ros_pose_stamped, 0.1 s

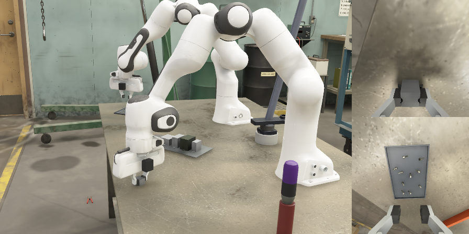R 560 -617 855, -1 0 -100, -77 63 1, 30. L 623 317 779, 0 0 -100, -84 -54 0, 24. Camera 793 1524 1346, -23 -93 -27, -97 23 1
right_pose: {position: {x: 0.5603, y: -0.6167, z: 0.8550}, orientation: {x: 0.429, y: -0.903, z: -0.003, w: 0.002}}
right_gripper: {position: 0.0305}
left_pose: {position: {x: 0.6229, y: 0.3165, z: 0.7786}, orientation: {x: -0.877, y: 0.481, z: 0.001, w: 0.001}}
left_gripper: {position: 0.0241}

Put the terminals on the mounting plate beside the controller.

right_pose: {position: {x: 0.5604, y: -0.6166, z: 0.8551}, orientation: {x: 0.428, y: -0.904, z: -0.003, w: 0.002}}
left_pose: {position: {x: 0.6227, y: 0.3155, z: 0.7894}, orientation: {x: -0.877, y: 0.481, z: 0.000, w: 0.002}}
left_gripper: {position: 0.0000}
